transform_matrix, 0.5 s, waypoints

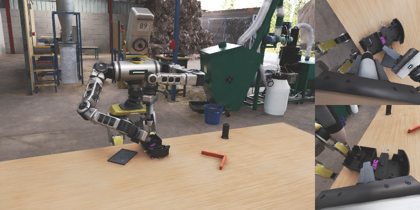R 431 -43 72, -41 71 -57, 87 50 0, 0. L 356 -8 180, -1 0 -100, 75 -66 0, 36. Base. Camera 1658 -474 643, -89 35 -28, 36 93 3
right matrix: -0.282 0.867 -0.412 0.431 0.496 0.499 0.711 -0.043 0.821 -0.004 -0.570 0.072; gripper: 0.000
left matrix: 0.656 0.755 -0.008 0.356 0.755 -0.656 -0.003 -0.008 -0.007 -0.004 -1.000 0.180; gripper: 0.036
base: 0.000 0.000 0.000

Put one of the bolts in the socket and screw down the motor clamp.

right matrix: -0.282 0.867 -0.411 0.431 0.496 0.499 0.711 -0.043 0.821 -0.004 -0.571 0.072
left matrix: 0.656 0.755 -0.007 0.356 0.755 -0.656 -0.003 -0.007 -0.007 -0.003 -1.000 0.177; gripper: 0.026
